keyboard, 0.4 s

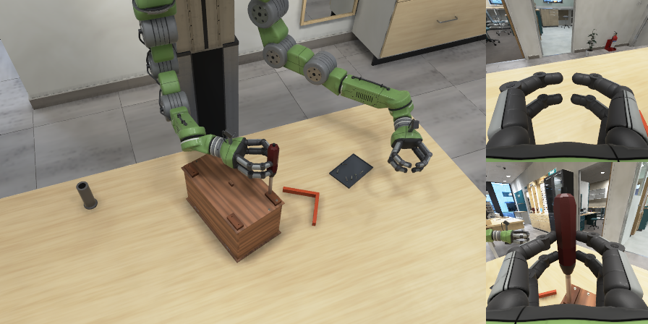R 82 890 756, 91 -6 -42, -42 3 -91, 23, tips 19 -20 145, 18 19 145, -18 19 145, -18 -20 145. L 535 1006 823, -1 25 -97, -100 0 1, 12, tips 18 14 130, 18 -13 130, -18 -14 130, -18 14 131. Base. Camera 1988, 0 76 65, 100 0 0

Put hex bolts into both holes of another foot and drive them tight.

R> x15
